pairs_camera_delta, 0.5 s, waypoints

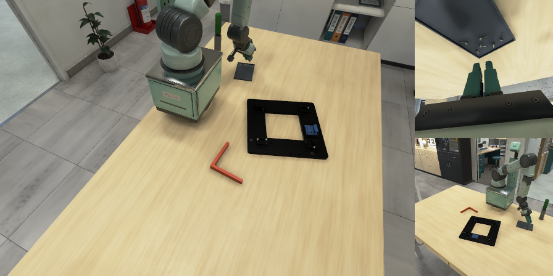R 218 -424 1178, 38 16 91, -75 -52 40, 10. Camera 743, -1 -61 -79

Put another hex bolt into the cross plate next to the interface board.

position x=-12 y=-4 z=+33 rotation rx=+3.8 ry=+4.1 rz=-1.0 grip=+1
